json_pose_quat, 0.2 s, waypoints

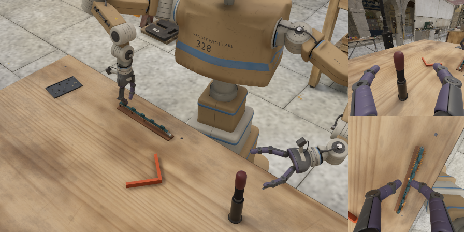R 332 -296 111, -1 -1 -100, -100 -1 1, 18, tips 0 -18 146, 0 17 147. L 542 327 222, 57 -81 -14, -82 -57 0, 120, tips 0 69 146, 0 -68 146. Base. Camera 1389 472 1178, -66 -35 -67, -45 89 -1
{"right": {"position": [0.332, -0.296, 0.111], "rotation": [0.008, 0.710, -0.704, -0.002], "gripper": 0.018, "thumb": [0.000, -0.018, 0.146], "index": [0.000, 0.017, 0.147]}, "left": {"position": [0.542, 0.327, 0.222], "rotation": [0.303, 0.669, -0.349, 0.582], "gripper": 0.120, "thumb": [0.000, 0.069, 0.146], "index": [0.000, -0.068, 0.146]}, "base": [0.000, 0.000, 0.000]}

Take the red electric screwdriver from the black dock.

{"right": {"rotation": [0.007, 0.710, -0.704, -0.002], "gripper": 0.019, "index": [0.000, 0.018, 0.147]}, "left": {"position": [0.542, 0.327, 0.221], "rotation": [0.303, 0.669, -0.350, 0.581], "gripper": 0.114, "thumb": [0.000, 0.064, 0.146], "index": [0.000, -0.063, 0.146]}}
